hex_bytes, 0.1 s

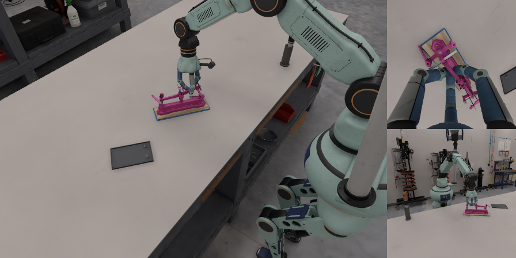R -18 748 926, 3 98 -20, -71 -12 -69, 0, tips 0 -9 142, 10 6 144, -4 0 140. Base. Camera 836, 0 73 69, 100 1 0

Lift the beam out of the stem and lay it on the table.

7FB8078027D88077F2D6E800800800800800800800800800800800800
